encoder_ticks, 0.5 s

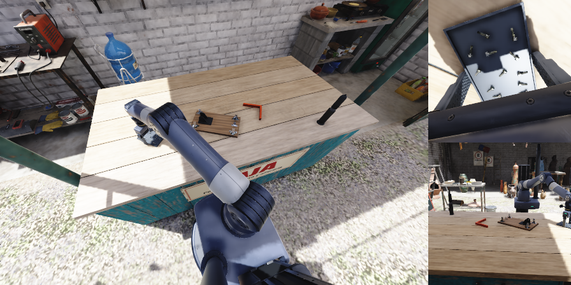R joints -30 76 32 0 72 -18, 627 333 772, 0 0 -100, -74 67 0, 97. Torso joints 455. Base. Camera 10 133 1469, 54 -18 -82, -31 -95 0
1702,2909,2416,2049,2862,1849,97,455,0,0,2048

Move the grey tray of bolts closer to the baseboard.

1703,2893,2431,2049,2864,1848,90,455,0,0,2048
